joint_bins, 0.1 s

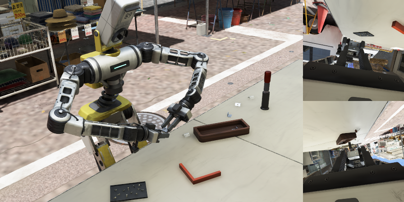R joints 72 47 -99 102 -35 29 96, 411 -17 110, 0 91 -42, -100 0 0, 42. L joints 73 47 -96 105 -42 30 105, 412 8 133, 1 -91 -42, 100 0 0, 29. Torso joints 373. Base. Camera 1399 -932 930, -68 59 -43, 68 73 -6

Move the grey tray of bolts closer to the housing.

128 130 129 129 129 130 127 97 128 130 129 128 129 130 127 64 128 128 128 128
